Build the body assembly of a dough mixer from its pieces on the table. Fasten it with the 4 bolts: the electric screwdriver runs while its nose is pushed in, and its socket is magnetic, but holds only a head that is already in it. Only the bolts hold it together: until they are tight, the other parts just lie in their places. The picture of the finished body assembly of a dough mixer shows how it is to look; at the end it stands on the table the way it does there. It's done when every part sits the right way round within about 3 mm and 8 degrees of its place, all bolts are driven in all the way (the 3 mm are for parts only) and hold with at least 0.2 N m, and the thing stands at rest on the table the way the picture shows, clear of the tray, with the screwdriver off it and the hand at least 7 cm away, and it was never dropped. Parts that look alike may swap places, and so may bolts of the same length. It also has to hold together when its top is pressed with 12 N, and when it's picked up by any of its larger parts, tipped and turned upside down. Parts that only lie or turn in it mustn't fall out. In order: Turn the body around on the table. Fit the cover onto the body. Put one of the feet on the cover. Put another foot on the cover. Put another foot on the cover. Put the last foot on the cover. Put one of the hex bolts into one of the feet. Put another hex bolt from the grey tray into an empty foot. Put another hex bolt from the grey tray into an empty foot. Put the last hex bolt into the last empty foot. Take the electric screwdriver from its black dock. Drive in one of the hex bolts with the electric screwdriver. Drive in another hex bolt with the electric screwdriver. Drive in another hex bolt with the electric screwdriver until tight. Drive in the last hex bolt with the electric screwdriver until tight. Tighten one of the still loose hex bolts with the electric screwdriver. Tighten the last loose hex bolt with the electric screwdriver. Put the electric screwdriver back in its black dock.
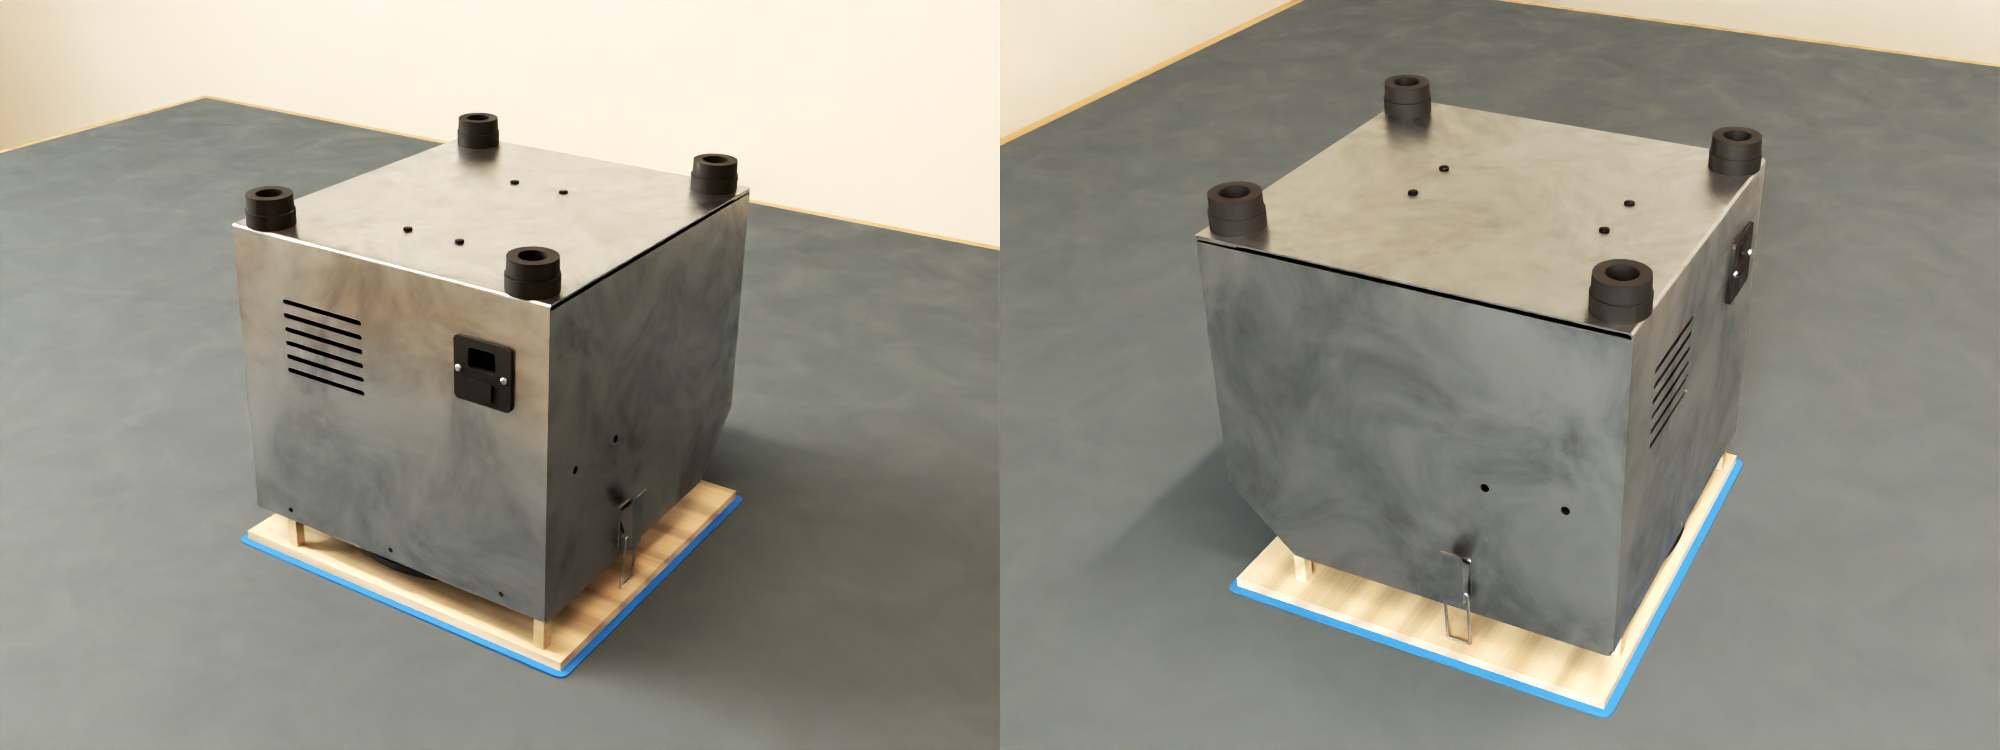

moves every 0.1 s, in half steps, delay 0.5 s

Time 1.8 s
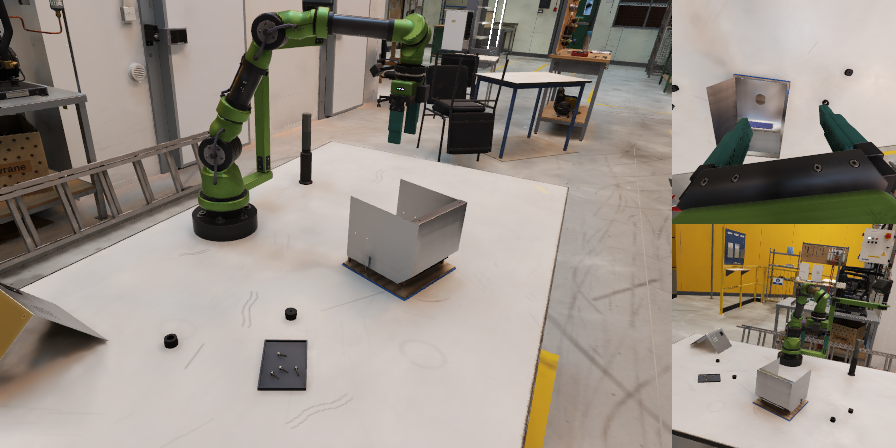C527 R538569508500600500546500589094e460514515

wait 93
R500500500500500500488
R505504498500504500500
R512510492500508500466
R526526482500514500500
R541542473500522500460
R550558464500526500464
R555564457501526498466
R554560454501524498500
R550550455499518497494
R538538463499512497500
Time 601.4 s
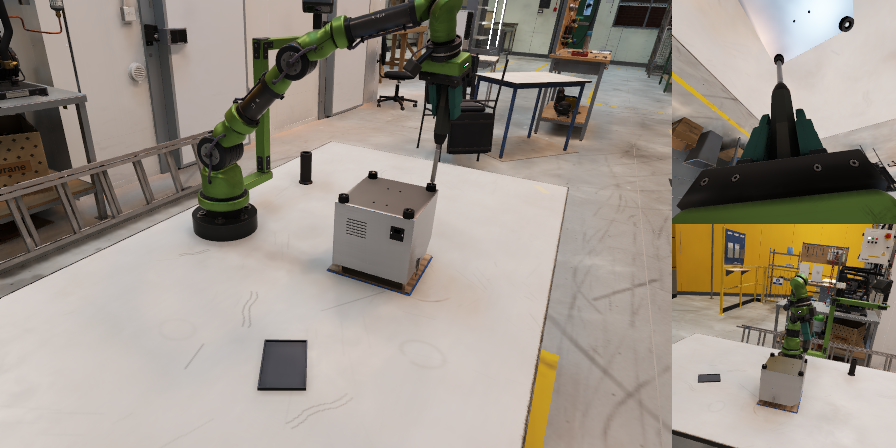C527 R558551493524594526426500567033e476527500

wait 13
R497498501
hold
hold
hold
R500500500
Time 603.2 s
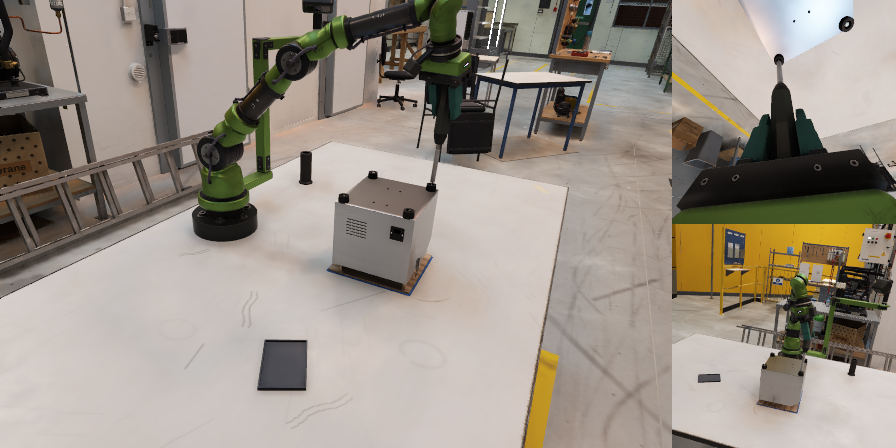C527 R558551493524594526426500567033e476527500

hold
R498502499
hold
hold
R500500500
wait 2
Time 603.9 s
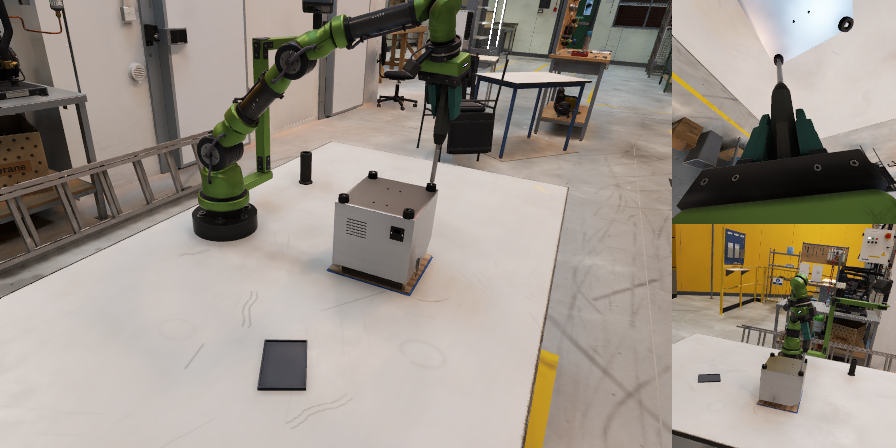C527 R558551494524594526426500567033e476527500

hold
hold
hold
hold
hold
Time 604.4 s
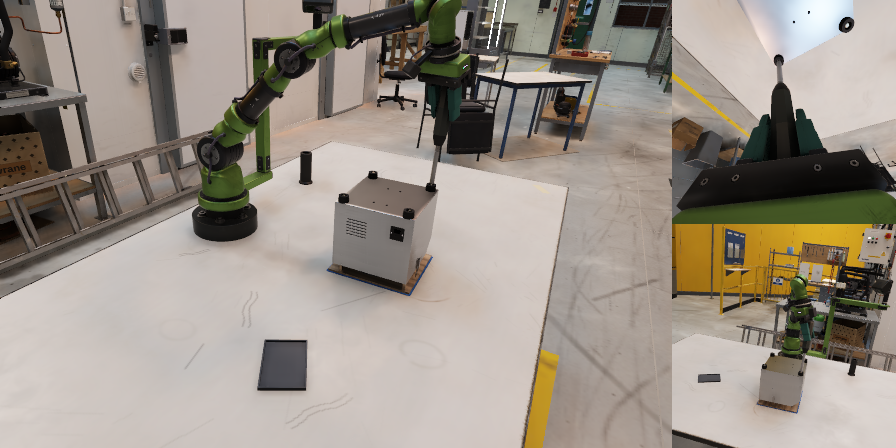C527 R558552494524594526426500567033e475526500

hold
hold
hold
hold
hold
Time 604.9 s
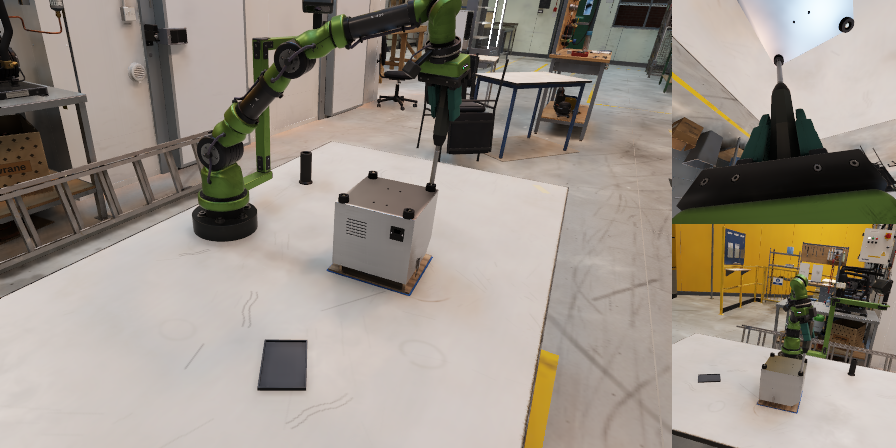C527 R558552494524594526426500567033e475526500

hold
hold
hold
hold
hold
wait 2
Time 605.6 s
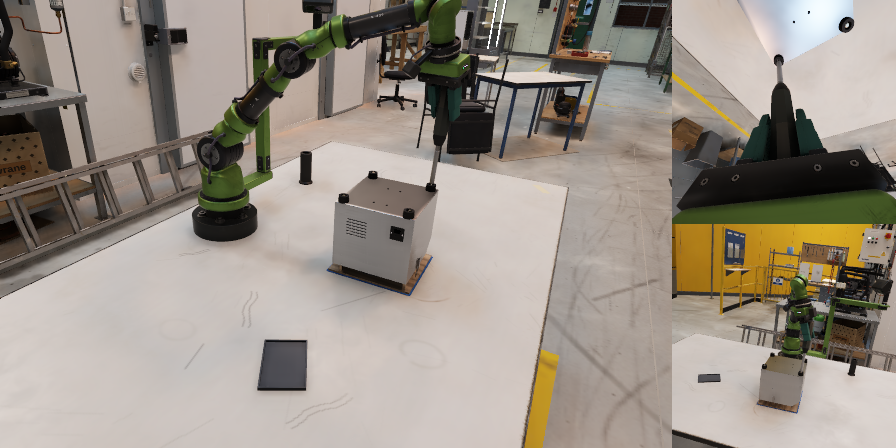C527 R558552494524594526426500567033e475526500

hold
hold
hold
hold
hold
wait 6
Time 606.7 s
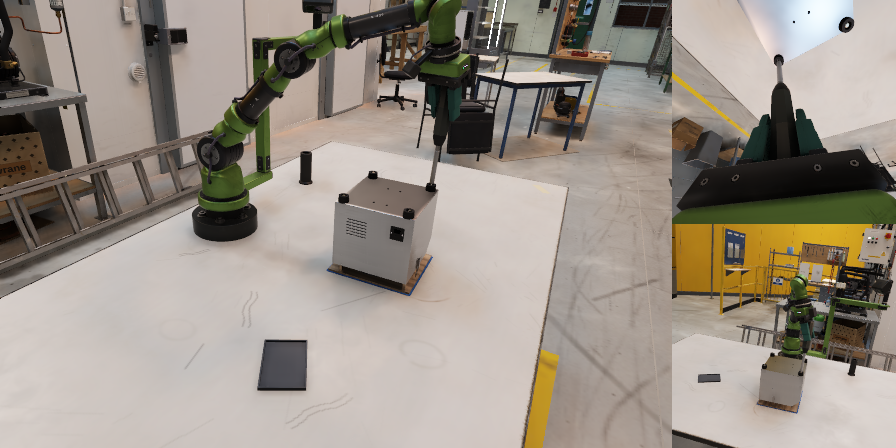C527 R558552494524594526426500567033e475526500

hold
hold
hold
hold
hold
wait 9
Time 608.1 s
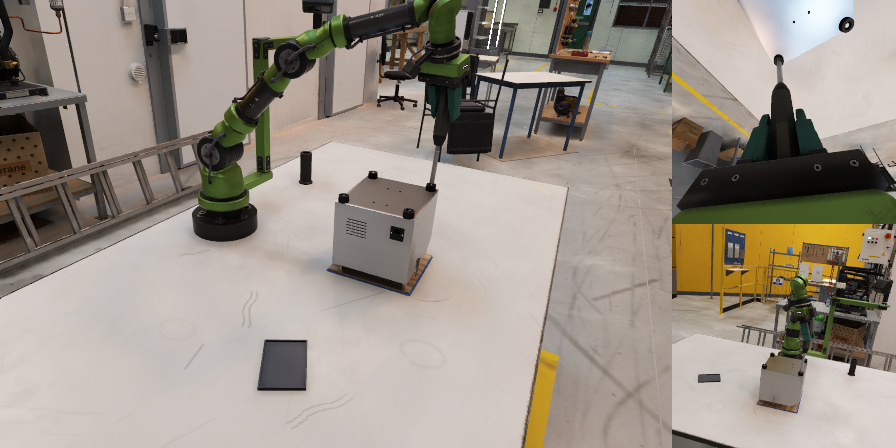C527 R558552494524594526426500567033e475526500

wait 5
R501500503
hold
hold
R500500500
hold
R500500500
hold
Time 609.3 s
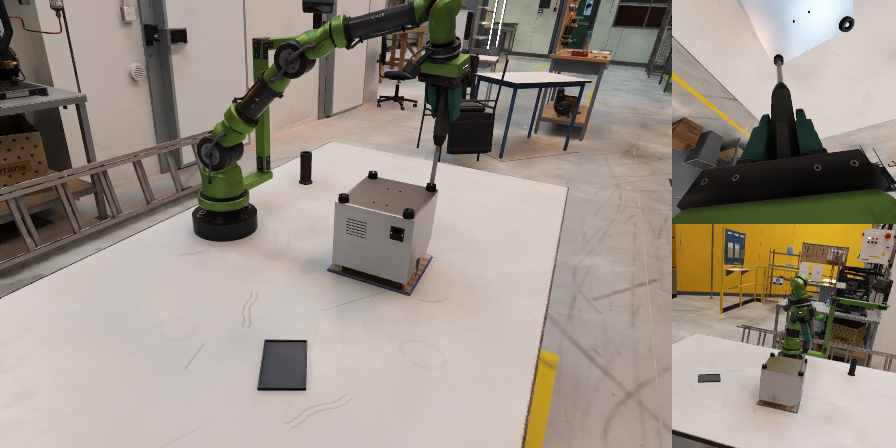C527 R558552494524594526426500567033e475526500

hold
hold
hold
hold
hold
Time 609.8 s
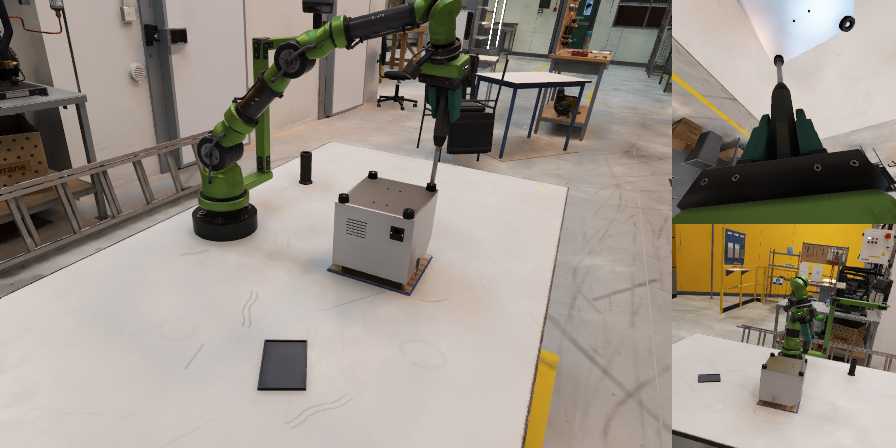C527 R558552494524594526426500567033e475526500

hold
hold
hold
hold
hold
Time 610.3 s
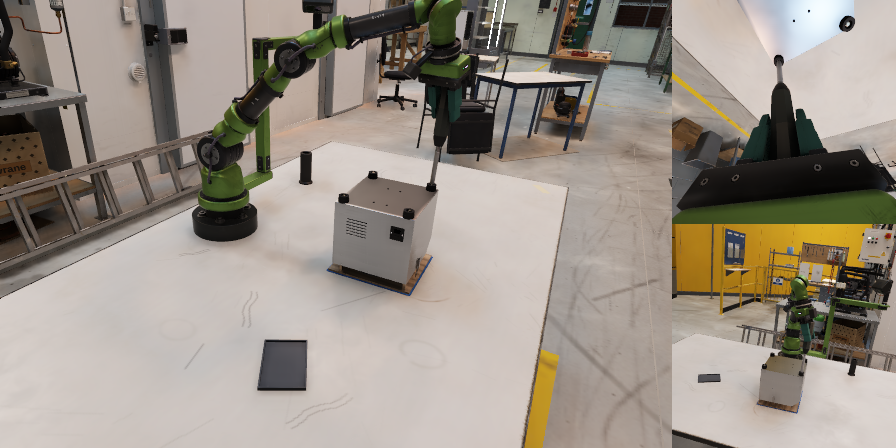C527 R558552494524594526426500567033e475526501

hold
hold
hold
hold
hold
hold
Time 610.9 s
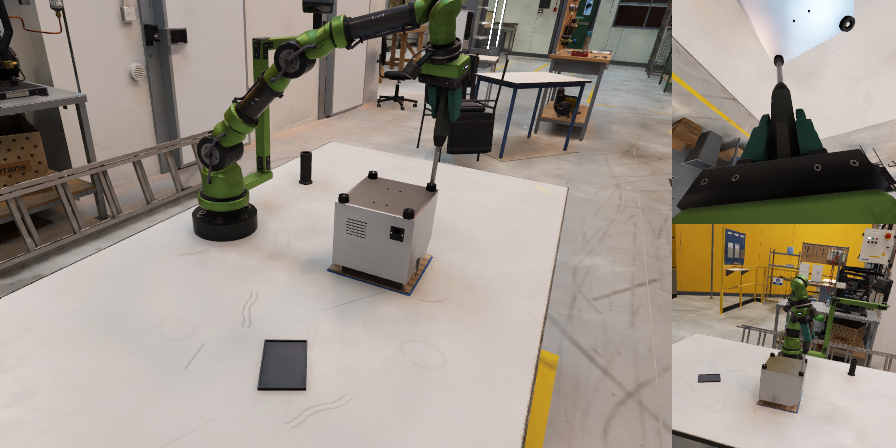C527 R558552494524594526426500567033e475526500

hold
hold
hold
hold
hold
hold
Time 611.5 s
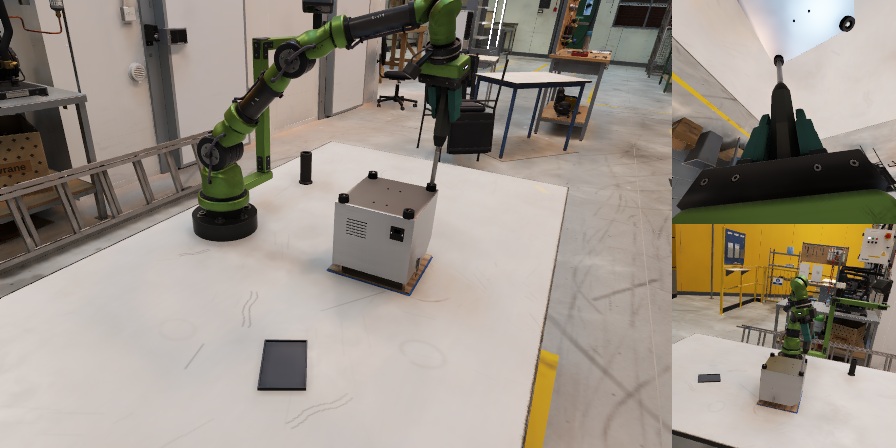C527 R558552494524594526426500567033e475526500

hold
hold
hold
hold
hold
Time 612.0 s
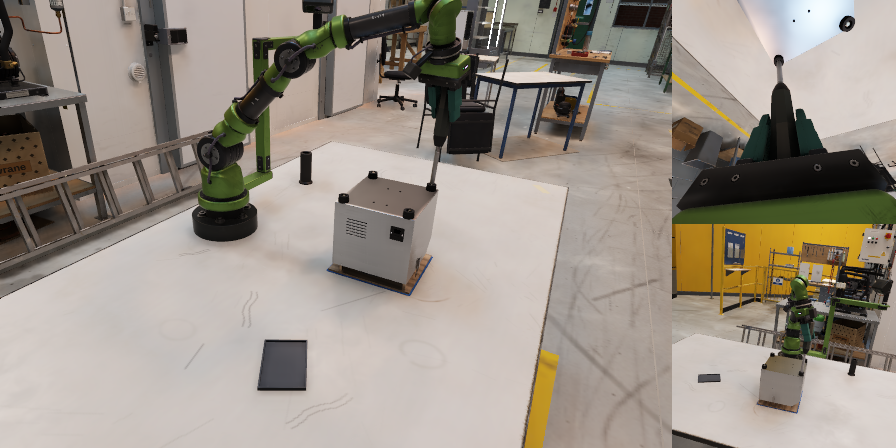C527 R558552494524594526426500567033e475526500

hold
hold
hold
hold
hold
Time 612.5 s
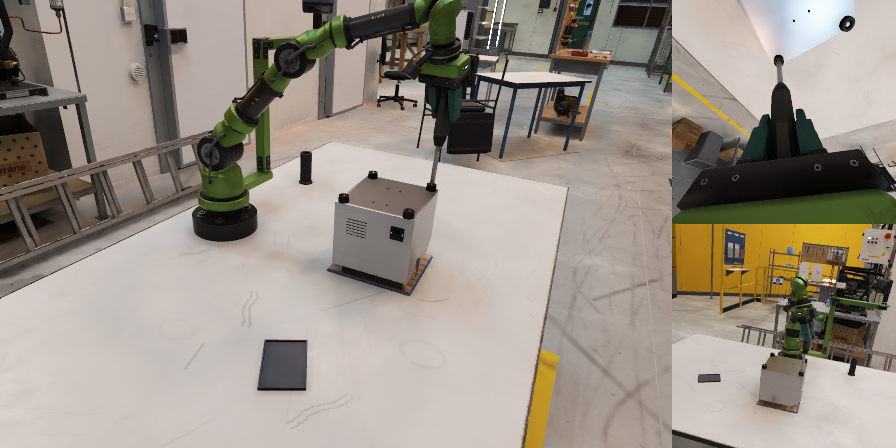C527 R558552494524594526426500567033e475526500

hold
hold
hold
hold
hold
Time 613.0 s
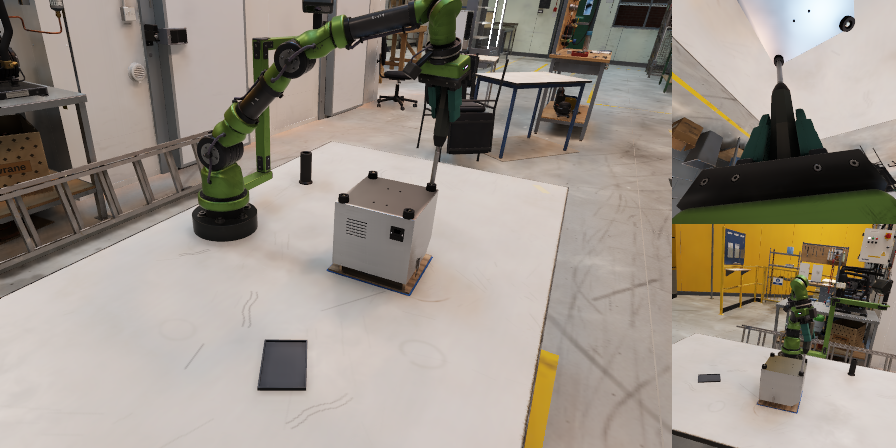C527 R558552494524594526426500567033e475526500

hold
hold
hold
hold
hold
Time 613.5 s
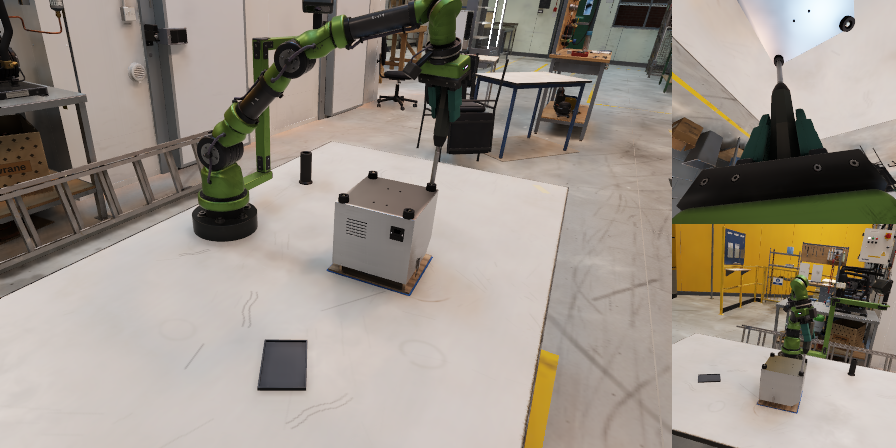C527 R558552494524594526426500567033e475526500

hold
R500500500
hold
R500502500
hold
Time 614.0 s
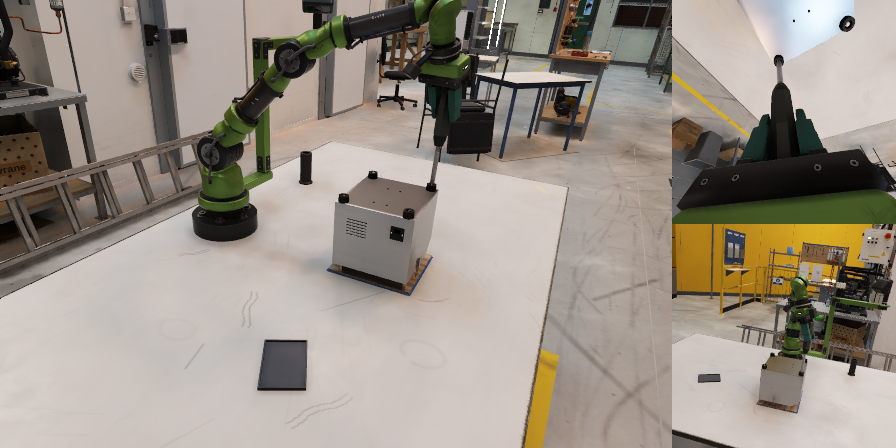C527 R558552494524594526426500567033e475526500

hold
R498500499
hold
R500502500
hold
R500504500
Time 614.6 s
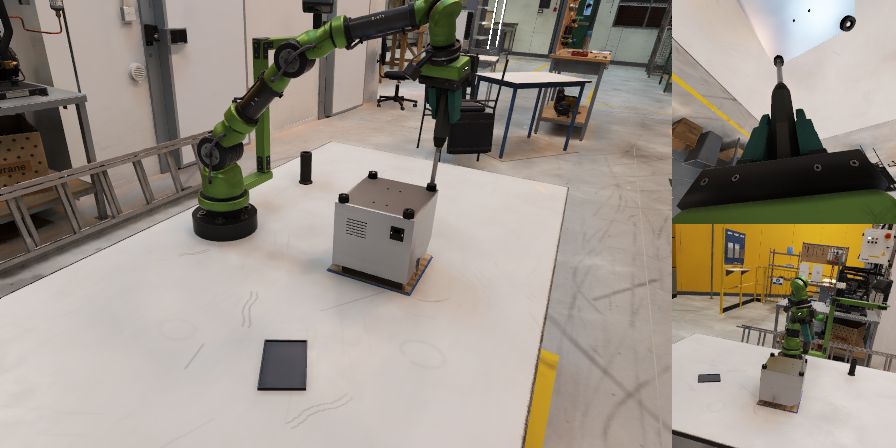C527 R558553494524594526426500567033e475526501

hold
hold
hold
hold
hold
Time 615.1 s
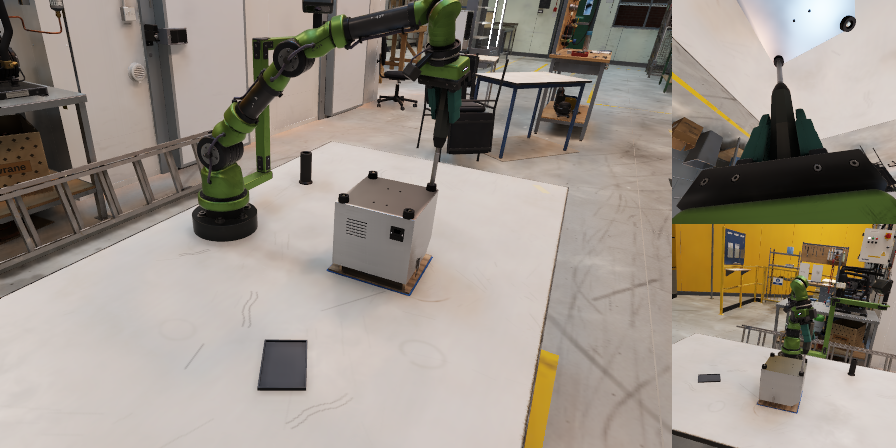C527 R558553494524594526426500567033e475526501

hold
hold
hold
hold
hold
hold
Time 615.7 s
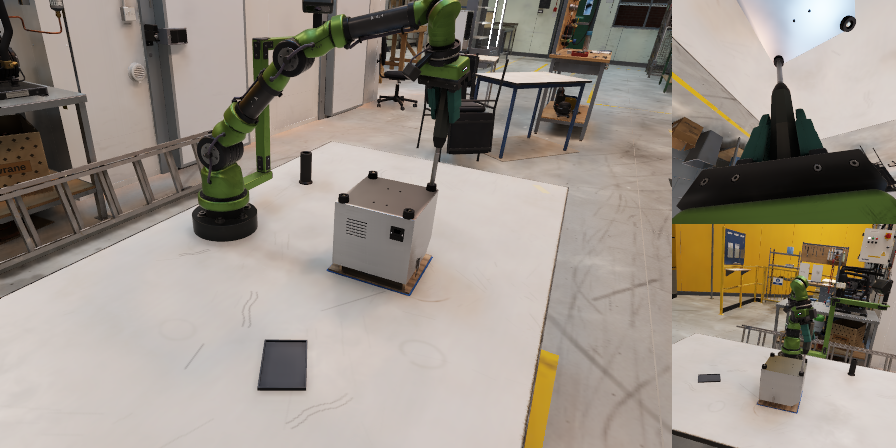C527 R558553494524594526426500567033e475526501

hold
hold
hold
hold
hold
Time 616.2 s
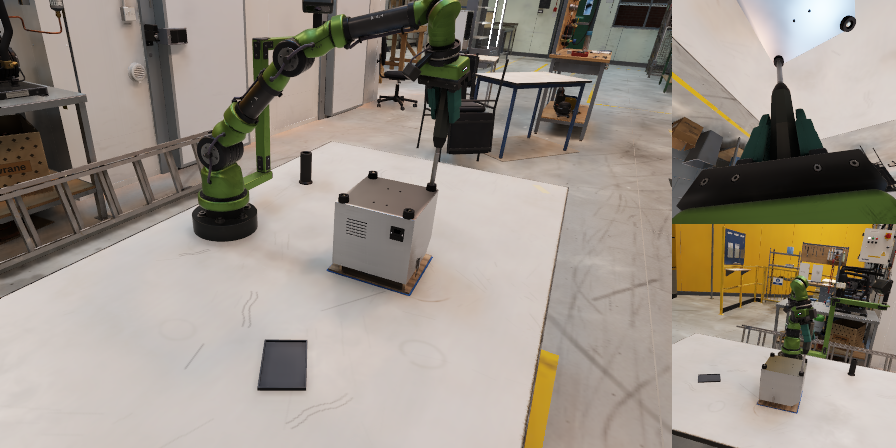C527 R558553494524594526426500567033e475526501

hold
hold
hold
hold
hold
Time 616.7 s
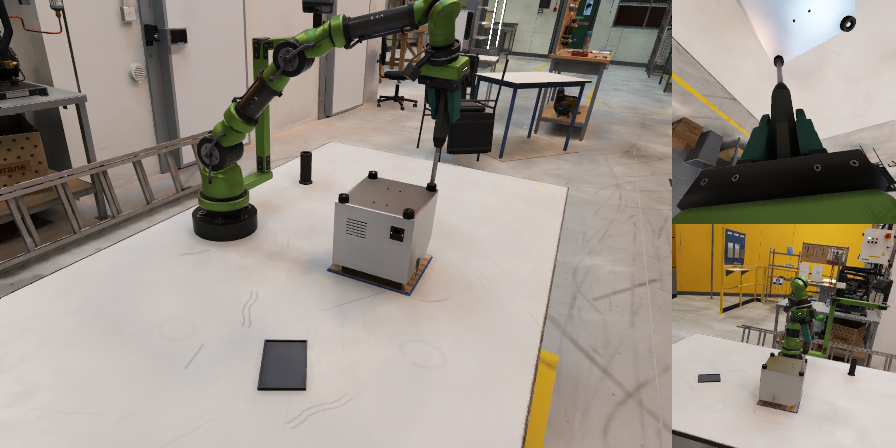C527 R558553494524594526426500567033e475526501

hold
hold
hold
hold
hold
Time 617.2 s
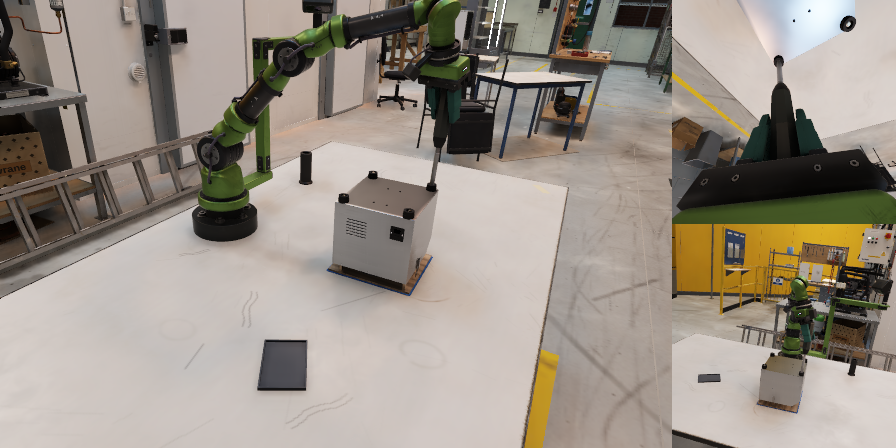C527 R558553494524594526426500567033e475526501

hold
hold
hold
hold
hold
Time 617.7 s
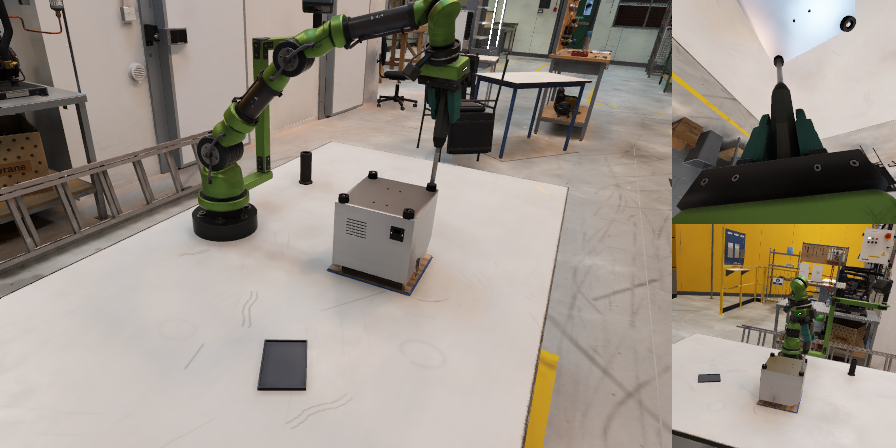C527 R558553494524594526426500567033e475526501

hold
hold
hold
hold
hold
